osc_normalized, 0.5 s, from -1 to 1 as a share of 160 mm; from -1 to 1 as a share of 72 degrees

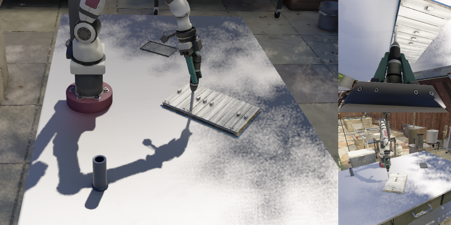R 372 -111 167, 29 -18 -94, 53 85 0, 31. Camera 69 -1439 925, 13 82 -56, 99 -12 7

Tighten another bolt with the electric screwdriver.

[0.002, -0.001, -0.037, 0.000, 0.000, 0.000, 1.00]
